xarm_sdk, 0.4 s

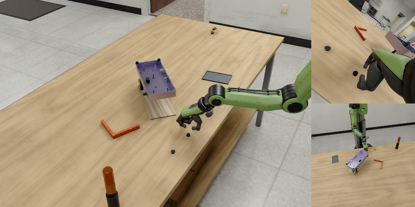R 552 -276 24, 0 -1 -100, 95 -32 0, 13, tips 17 27 106, 17 66 108, 7 44 74, -10 40 66. Base. Camera 540 811 937, 11 -81 -58, -99 -11 -4
arm.set_servo_cartesian([552.1, -276.0, 24.2, -179.9, 0.5, 71.6])
arm.set_gripper_position(114)
arm.move_thumb(17.5, 26.9, 106.2)
arm.move_index(17.3, 66.0, 107.9)
arm.move_middle(6.7, 43.5, 73.5)
arm.move_ring(-9.9, 40.0, 65.9)
base.move(0.0, 0.0, 0.0)

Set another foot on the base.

arm.set_servo_cartesian([553.2, -270.5, 16.2, -179.9, 0.4, 72.6])
arm.set_gripper_position(112)
arm.move_middle(6.6, 43.6, 73.7)
arm.move_ring(-9.9, 40.0, 66.0)
